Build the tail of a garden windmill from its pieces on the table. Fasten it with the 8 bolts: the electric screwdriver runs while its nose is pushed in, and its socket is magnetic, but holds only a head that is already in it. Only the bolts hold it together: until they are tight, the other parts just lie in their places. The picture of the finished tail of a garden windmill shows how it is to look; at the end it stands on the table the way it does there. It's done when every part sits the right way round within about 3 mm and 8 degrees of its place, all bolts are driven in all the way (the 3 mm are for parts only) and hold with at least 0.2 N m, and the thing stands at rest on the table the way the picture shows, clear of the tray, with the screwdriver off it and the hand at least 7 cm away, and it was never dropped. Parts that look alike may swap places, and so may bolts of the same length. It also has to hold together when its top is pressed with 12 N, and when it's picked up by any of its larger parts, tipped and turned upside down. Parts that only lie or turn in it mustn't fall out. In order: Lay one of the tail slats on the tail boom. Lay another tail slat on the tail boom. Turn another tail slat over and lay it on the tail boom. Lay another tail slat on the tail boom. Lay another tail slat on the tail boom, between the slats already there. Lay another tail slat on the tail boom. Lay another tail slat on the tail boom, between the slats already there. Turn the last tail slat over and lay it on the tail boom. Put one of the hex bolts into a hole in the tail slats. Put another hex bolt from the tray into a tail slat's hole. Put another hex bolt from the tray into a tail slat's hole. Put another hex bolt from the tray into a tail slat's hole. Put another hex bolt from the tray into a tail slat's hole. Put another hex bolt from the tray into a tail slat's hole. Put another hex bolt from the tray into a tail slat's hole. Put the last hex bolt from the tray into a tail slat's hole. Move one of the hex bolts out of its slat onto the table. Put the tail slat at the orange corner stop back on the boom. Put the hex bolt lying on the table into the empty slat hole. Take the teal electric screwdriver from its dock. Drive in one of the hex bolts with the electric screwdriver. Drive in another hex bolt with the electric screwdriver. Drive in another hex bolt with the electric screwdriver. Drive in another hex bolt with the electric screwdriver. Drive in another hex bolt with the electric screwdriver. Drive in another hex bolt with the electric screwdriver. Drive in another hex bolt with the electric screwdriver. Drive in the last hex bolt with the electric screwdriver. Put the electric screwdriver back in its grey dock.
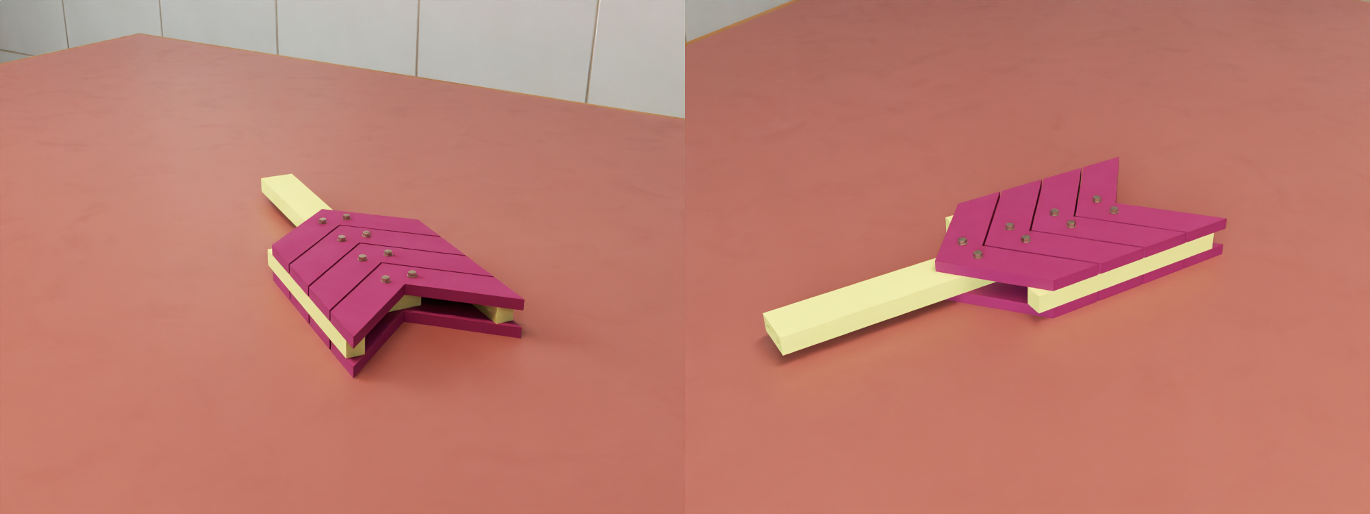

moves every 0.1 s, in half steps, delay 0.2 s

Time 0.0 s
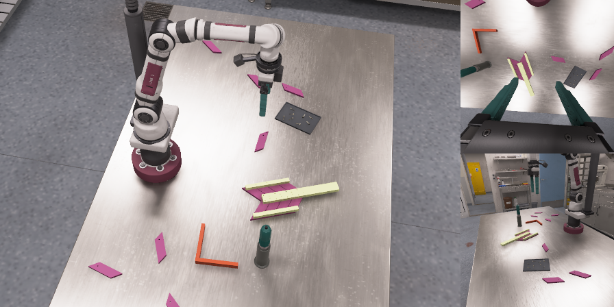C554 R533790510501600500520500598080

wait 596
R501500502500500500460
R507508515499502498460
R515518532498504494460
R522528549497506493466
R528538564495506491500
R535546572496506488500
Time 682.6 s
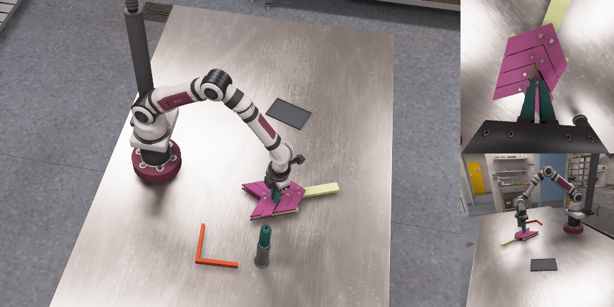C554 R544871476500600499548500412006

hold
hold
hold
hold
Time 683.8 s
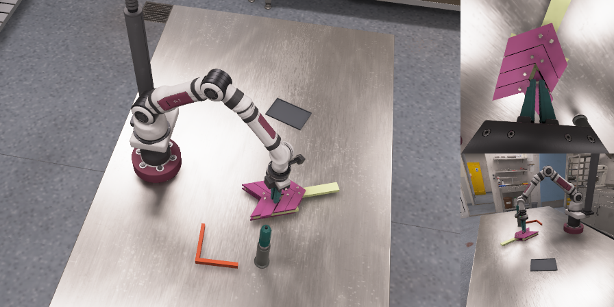C554 R544871476500600499548500412006

hold
hold
hold
hold
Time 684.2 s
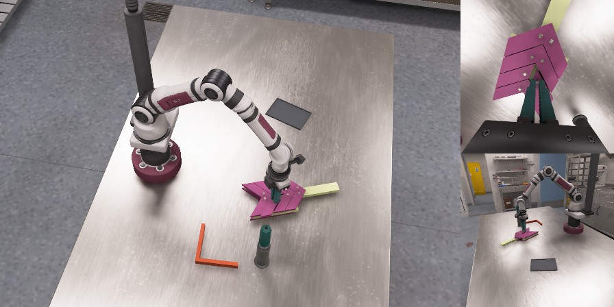C554 R544871476500600499548500412006

hold
hold
hold
hold
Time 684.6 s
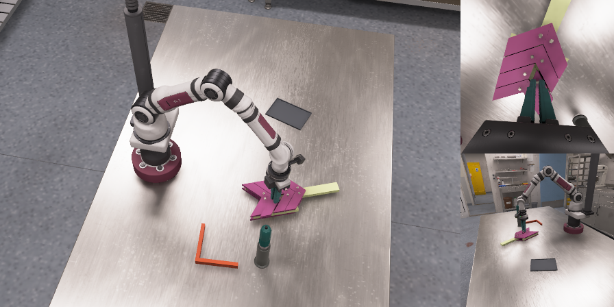C554 R544871476500600499548500412006

hold
hold
hold
hold
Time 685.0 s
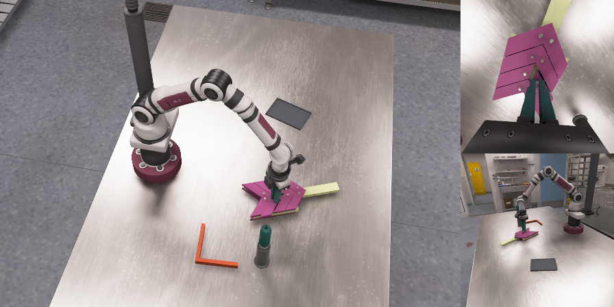C554 R544871476500600499548500412006

hold
hold
hold
hold
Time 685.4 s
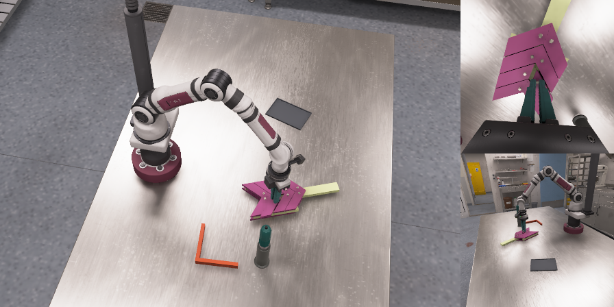C554 R544871476500600499548500412006

hold
hold
hold
hold
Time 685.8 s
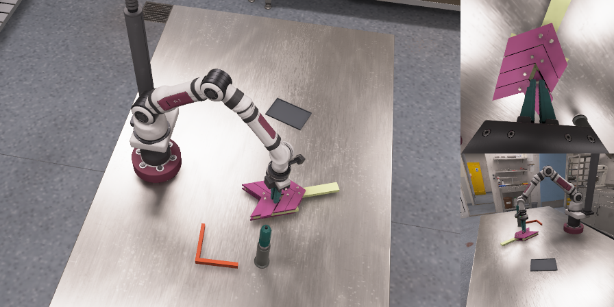C554 R544871476500600499548500412006

hold
hold
hold
hold
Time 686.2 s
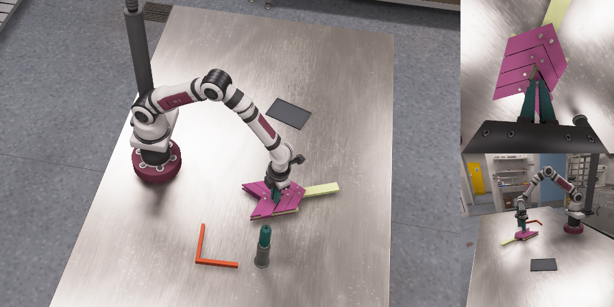C554 R544871476500600499548500412006

hold
hold
hold
hold
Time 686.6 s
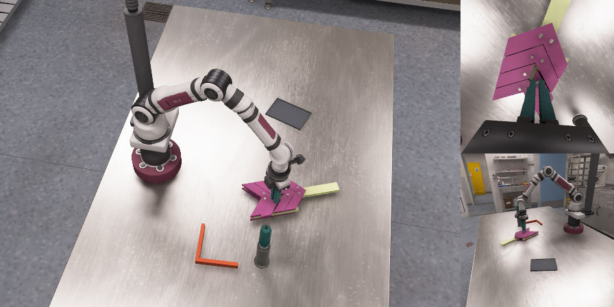C554 R544871476500600499548500412006

hold
hold
hold
hold
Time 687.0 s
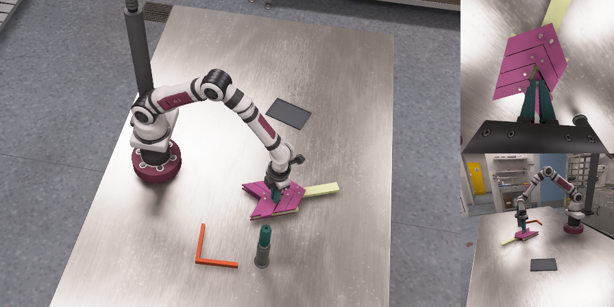C554 R544871476500600499548500412006

hold
hold
hold
hold
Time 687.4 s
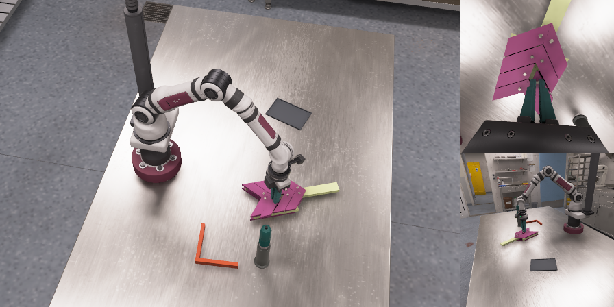C554 R544871476500600499548500412006

hold
hold
hold
hold
hold
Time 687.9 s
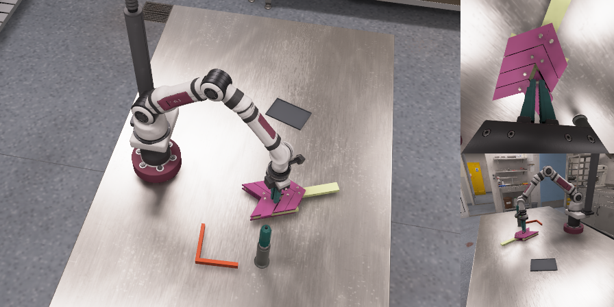C554 R544871476500600499548500412006

hold
hold
hold
hold
